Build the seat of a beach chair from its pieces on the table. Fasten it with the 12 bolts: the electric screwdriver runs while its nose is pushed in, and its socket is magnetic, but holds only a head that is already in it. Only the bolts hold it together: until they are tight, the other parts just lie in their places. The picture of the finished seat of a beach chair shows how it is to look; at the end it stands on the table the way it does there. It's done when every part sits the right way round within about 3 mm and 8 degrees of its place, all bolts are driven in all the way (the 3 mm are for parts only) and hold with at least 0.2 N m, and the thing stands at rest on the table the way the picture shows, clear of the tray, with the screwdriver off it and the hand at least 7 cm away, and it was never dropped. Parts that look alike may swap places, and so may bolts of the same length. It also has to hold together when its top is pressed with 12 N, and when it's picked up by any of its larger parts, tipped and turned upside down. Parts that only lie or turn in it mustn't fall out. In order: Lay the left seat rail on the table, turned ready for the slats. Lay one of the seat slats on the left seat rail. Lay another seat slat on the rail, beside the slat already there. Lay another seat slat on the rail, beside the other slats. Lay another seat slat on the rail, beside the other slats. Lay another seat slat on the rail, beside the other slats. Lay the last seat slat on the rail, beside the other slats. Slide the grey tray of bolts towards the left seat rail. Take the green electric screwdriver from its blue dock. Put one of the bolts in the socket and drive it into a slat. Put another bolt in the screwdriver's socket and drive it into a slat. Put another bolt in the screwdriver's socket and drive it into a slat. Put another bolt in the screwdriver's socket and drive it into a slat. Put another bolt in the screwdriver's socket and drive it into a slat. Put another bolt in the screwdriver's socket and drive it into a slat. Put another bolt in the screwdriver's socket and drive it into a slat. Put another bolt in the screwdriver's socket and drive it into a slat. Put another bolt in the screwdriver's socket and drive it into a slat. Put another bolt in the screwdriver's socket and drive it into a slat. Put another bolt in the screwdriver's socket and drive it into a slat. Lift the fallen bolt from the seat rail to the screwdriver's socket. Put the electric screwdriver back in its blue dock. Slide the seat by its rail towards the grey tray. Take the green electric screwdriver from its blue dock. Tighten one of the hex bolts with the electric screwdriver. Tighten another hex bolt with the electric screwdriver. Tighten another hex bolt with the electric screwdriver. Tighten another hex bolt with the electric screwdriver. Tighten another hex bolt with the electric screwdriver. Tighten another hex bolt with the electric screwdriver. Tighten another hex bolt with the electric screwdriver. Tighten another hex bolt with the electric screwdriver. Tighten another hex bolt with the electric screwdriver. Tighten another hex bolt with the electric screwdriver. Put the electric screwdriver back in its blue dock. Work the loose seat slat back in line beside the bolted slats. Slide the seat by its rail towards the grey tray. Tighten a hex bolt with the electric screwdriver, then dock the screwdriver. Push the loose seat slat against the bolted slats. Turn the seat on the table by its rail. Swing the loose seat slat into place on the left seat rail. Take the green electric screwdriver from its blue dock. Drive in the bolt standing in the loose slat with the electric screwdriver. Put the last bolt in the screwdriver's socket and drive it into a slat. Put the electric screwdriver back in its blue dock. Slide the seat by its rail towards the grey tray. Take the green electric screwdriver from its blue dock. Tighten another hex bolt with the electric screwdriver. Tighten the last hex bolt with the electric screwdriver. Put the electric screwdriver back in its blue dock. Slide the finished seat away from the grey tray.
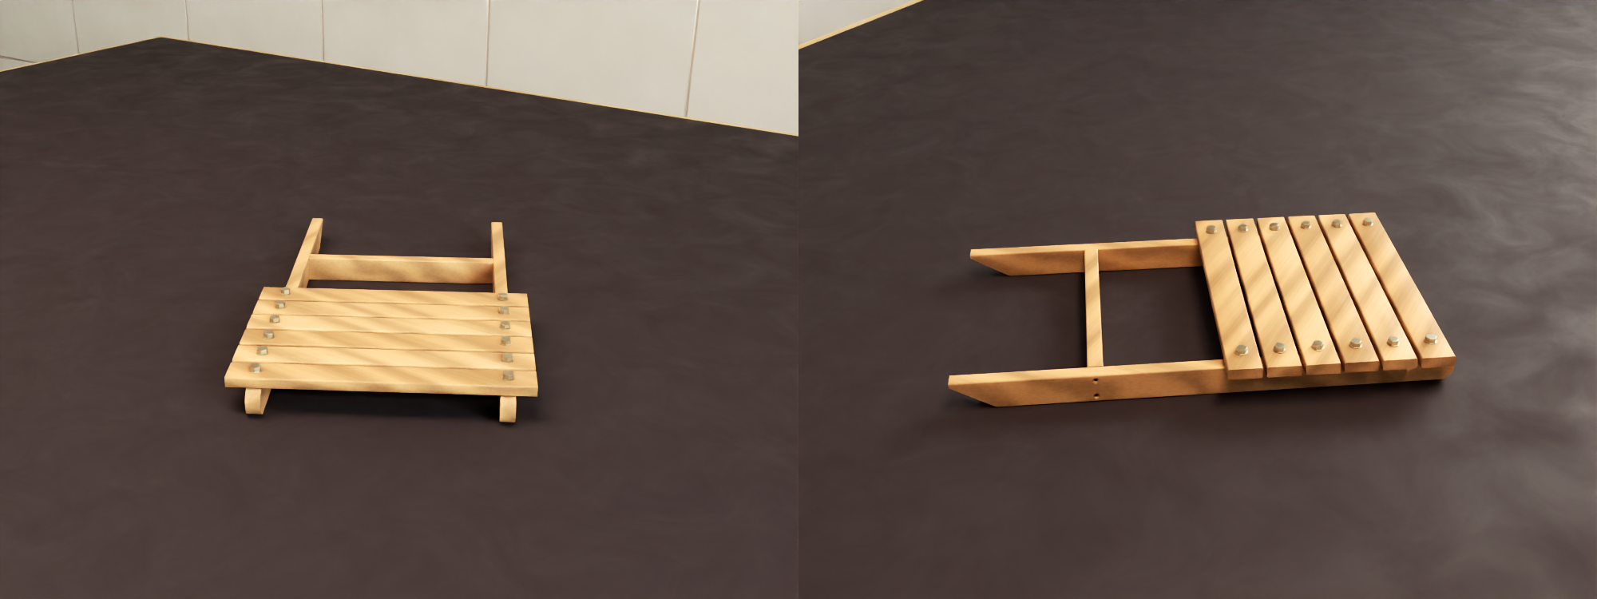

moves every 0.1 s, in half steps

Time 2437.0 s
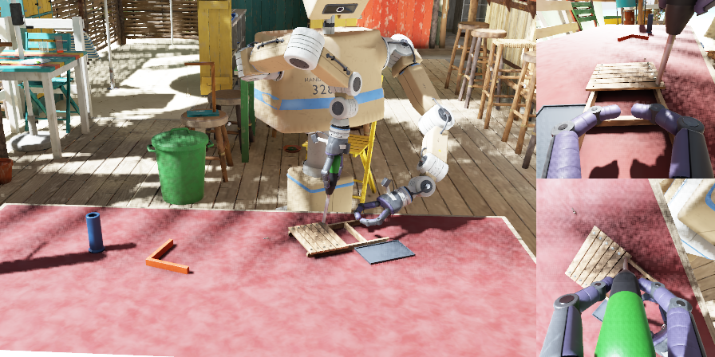C522 R550670656488599494553512584029t500477645i500522646e525566638 L571697646412534466464500593012t500515630i500486630e643638715

hold
hold
hold
hold
hold
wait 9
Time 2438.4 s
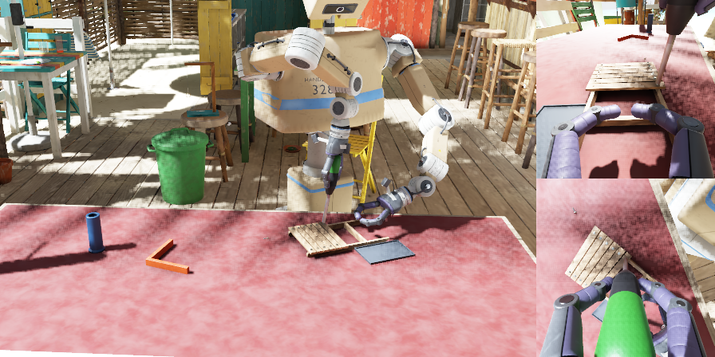C522 R550670657487599493553512584029t500477645i500522646e526566638 L571697645412534466464500593012t500515630i500486630e643638715

hold
hold
hold
hold
hold
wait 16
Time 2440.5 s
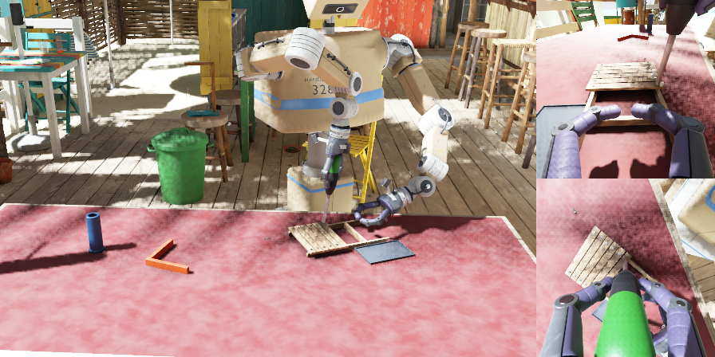C522 R550670657487599493553512584029t500477645i500522646e526566638 L571697645412534466464500593012t500515630i500486630e643638715

hold
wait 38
R498498501502498499500
R498498501502490499500
R498500501502484499500
R498500501503478501500
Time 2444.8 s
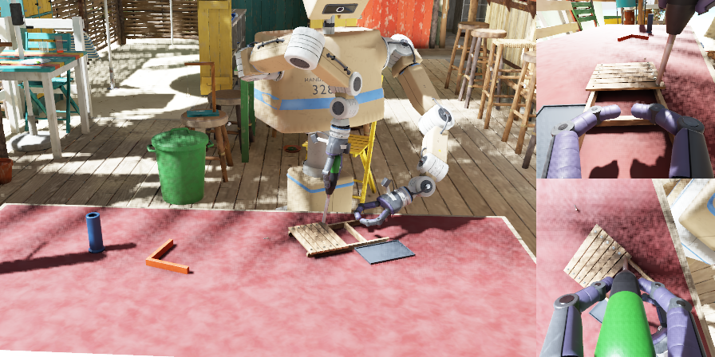C522 R550670656487599494549512586029t500477645i500522646e525565638 L571697645412534466464500593012t500515630i500486630e643638715

R498500501504472500500
R498498501504468500500e499492503
R498498501504468500500
R499500503504466500500
R499500503504468500500
